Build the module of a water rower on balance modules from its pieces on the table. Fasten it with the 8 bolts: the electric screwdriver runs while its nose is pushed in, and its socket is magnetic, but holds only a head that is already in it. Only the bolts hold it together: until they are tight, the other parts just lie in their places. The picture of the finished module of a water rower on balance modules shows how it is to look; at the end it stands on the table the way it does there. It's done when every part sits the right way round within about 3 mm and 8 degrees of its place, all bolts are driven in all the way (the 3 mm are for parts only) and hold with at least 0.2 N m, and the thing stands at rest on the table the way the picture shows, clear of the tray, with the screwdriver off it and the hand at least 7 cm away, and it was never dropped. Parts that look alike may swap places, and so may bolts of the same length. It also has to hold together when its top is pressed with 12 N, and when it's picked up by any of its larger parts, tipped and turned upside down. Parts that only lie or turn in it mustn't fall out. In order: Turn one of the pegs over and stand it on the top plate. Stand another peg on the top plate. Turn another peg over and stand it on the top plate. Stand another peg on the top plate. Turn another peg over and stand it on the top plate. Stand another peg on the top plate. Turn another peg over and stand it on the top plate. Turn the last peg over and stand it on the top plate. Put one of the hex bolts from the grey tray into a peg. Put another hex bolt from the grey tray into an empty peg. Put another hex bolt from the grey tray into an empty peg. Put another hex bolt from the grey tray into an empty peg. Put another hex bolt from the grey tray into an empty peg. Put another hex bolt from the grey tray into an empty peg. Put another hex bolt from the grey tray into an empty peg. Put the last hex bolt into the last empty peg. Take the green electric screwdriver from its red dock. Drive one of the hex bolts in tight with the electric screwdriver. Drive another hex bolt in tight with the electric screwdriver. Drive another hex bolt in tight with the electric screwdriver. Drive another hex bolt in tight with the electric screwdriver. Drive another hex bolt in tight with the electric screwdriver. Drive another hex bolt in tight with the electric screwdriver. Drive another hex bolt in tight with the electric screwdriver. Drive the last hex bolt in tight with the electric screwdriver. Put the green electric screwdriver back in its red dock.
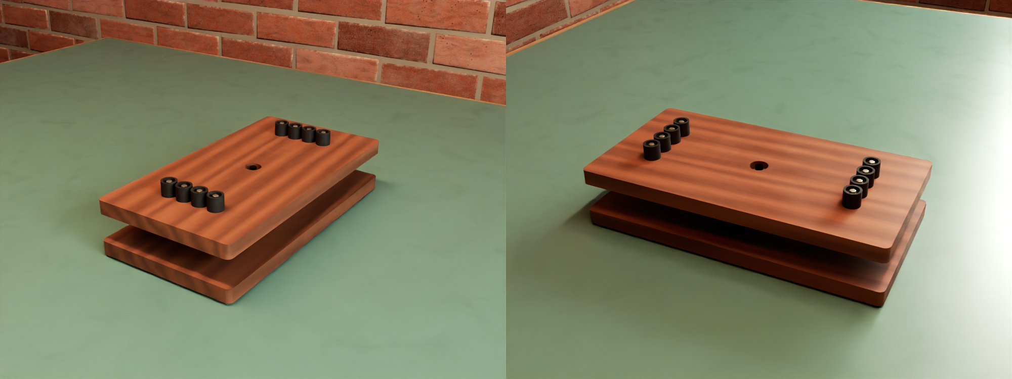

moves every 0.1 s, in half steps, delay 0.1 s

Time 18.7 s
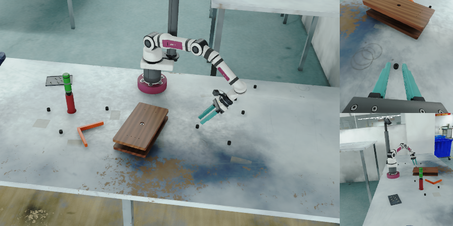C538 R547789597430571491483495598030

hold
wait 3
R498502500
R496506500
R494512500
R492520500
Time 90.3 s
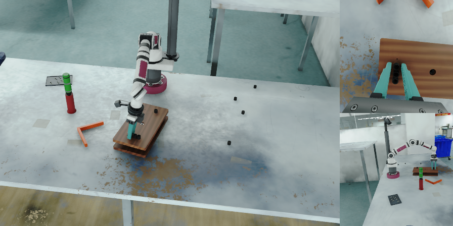C538 R464784560486599507531497595027

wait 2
R500498500
R500494500
R500486502
R502476504500502500500
R510468508502504500500
R527462515504510502500
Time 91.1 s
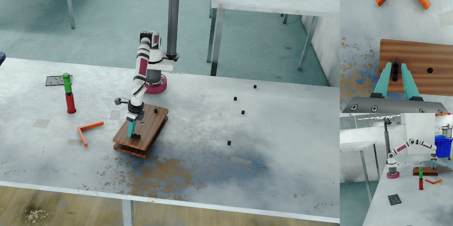C538 R465780560486599507532497595027

R547464526506518502504
R569476537508526502500
R584490543512532500500
R594500545514534501500
R598506548516536501500
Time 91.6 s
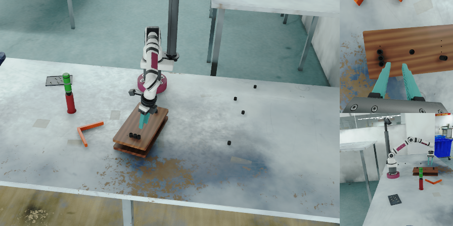C538 R480774569487598516551492586031

R600510550516536503500
R598514550516538503500
R600516552514538501500
R604518554514538501500
R606516552516538501500
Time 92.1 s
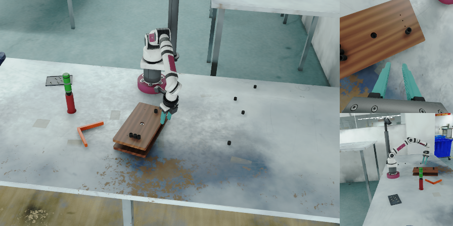C538 R506777583492595531576485564031

R606516550516538501500
R606516550516538501500
R606514550516538503500
R604512550516536503500
R606512550516536501500
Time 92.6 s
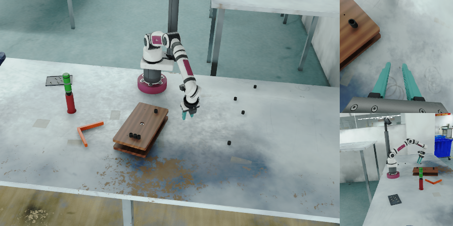C538 R533781597502590544593482533031

R606512552516538501500
R606512552516538503500
R606514548516538503500
R608514544516538501500
R604512546516538501500
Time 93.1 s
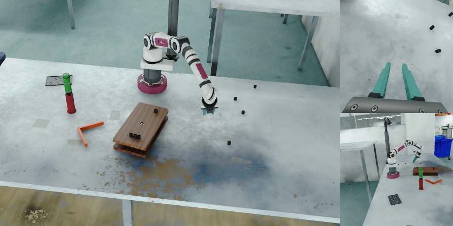C538 R561784611515583553599483499031

R602512546516538503500
R604512544516538503500
R605514542518536503500
R605514542518536503500
R599514542516536501500
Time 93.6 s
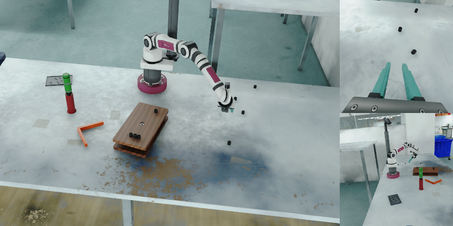C538 R588787623529576558593490466031

R589512537514532501500
R571508531512526500500
R549504522508520500500
R530502513504514500500
R514502507
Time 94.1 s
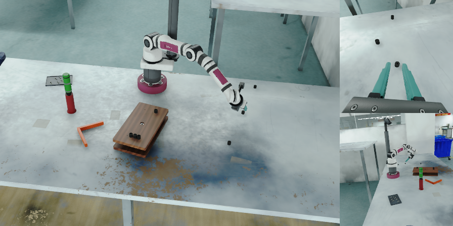C538 R607788631541571557583496445031

hold
hold
hold
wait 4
R502504502
R504510504
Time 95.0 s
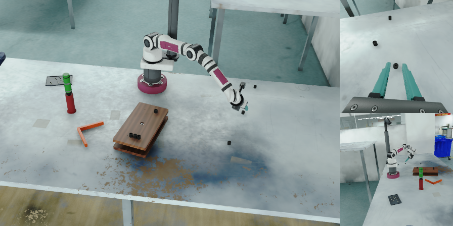C538 R608789632542571556582496444031

R506518506
R506526508
R506530508500500498500
R506530508
R504526506
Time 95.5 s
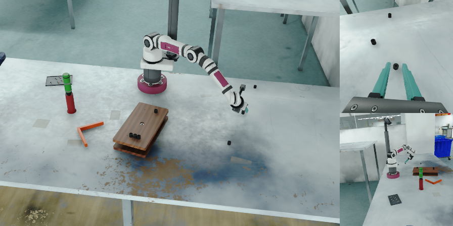C538 R609793633542571557583496444031

R502518502
R500510500
R500506500
hold
R500500500500500500482
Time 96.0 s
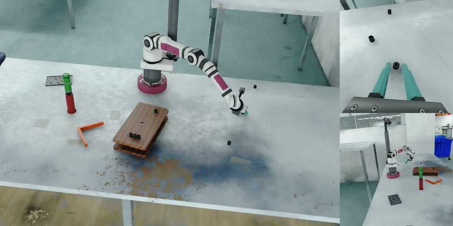C538 R609798634543571557583495444031

hold
hold
hold
R500500500500500500494
R500500500500500500494
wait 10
R500496500
R500490498
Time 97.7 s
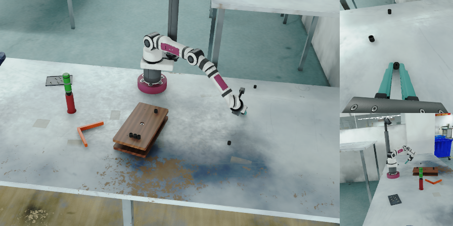C538 R609798634543571557582495444017

R492484496500502502500
R480478493498504508500
R462474487493504516500
R441474478489506524500
R423476469487510532500
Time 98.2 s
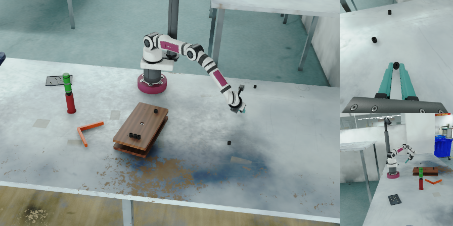C538 R606794633541574554581498442017

R409480463483512537500
R399486460480512541500
R393488462480512543500
R391488466478514543500
R389486466478514541500
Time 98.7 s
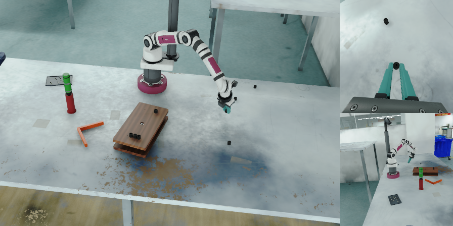C538 R582789623521590538572512432017

R389484464476514541500
R389482462476514541500
R387484460476516541500
R385486460476516541500
R385484460476516541500
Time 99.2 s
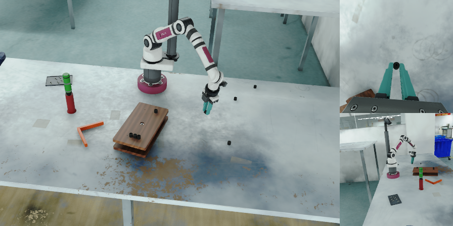C538 R554785614493598518556519419017

R385480460474516541500
R387478462475516539500
R389482466475516539500
R391484468475516539500
R391484466475514539500
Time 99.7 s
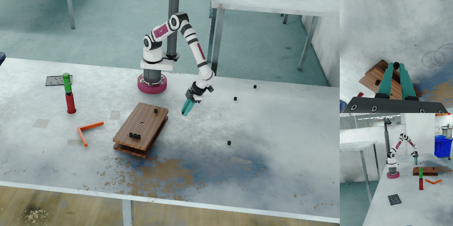C538 R524781604463593501538516409017

R393484466475514537500
R393488468475514535500
R405496475477512531500
R427508481483510523500
R452514488487506516500
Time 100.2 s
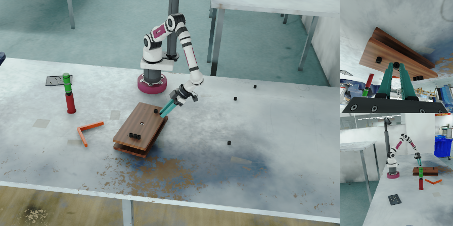C538 R497778596437577489522505403017

R474518493494502510500
R488516496
R496514498498500502500
R500510500
R500506498
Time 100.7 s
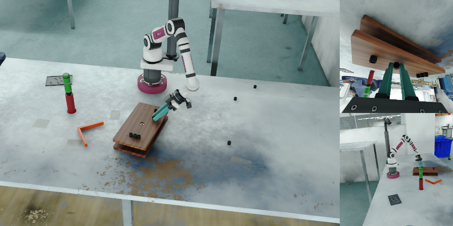C538 R490782595431571487519501402017

R500504498
hold
hold
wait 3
R500502500500500500514
hold
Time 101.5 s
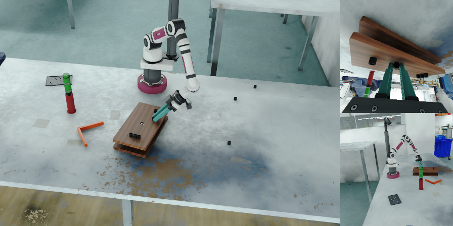C538 R490783594430571487519501402017

hold
hold
hold
hold
R500500500500500498500
R500498500502500494500
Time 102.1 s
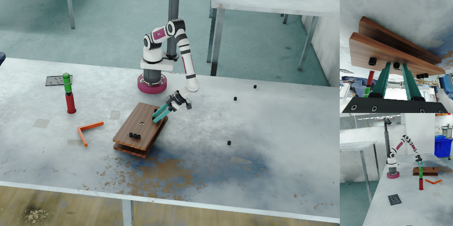C538 R490783594430571487519501402031

R500496500503500486500
R502496500503500474500
R502496500505500462500
R500498500510500448500
R500498500510500438500
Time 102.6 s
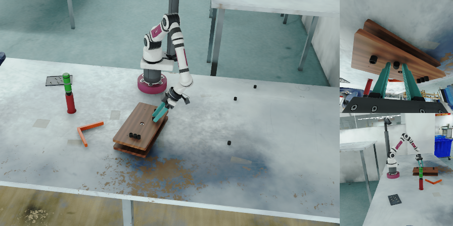C538 R491783595448585490519500402031

R502496498510500434500
R502496498510500434500
R502498498510500432500
R502498498510502432500
R504498498510500432500
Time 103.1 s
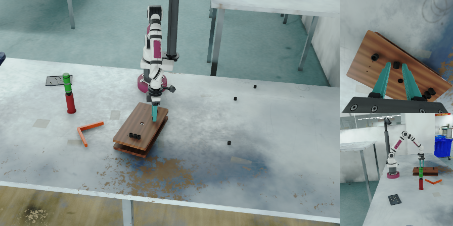C538 R492782595503600498518498402031

R504498498508500432500
R504498498508500432500
R502498498508500432500
R502498500508500432500
R500498500508500434500
